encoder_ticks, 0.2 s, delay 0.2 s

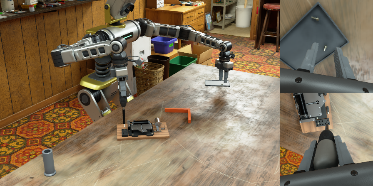R joints 111 82 -95 97 -84 102 -24, 391 -451 229, 5 3 -100, 64 -77 0, 32. L joints 73 49 -80 61 -99 83 74, 536 395 35, 0 0 -100, 88 -47 0, 32. Torso joints 347. Base. Camera 1278 -1694 853, -50 78 -38, 84 53 -2
3309,2980,966,3152,1094,3207,1774,32,2882,2603,1141,2743,927,2987,2889,32,347,0,0,2048

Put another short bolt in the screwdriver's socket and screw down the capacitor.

3310,2980,967,3152,1094,3209,1774,0,2874,2600,1139,2736,925,2977,2880,24,347,0,0,2048
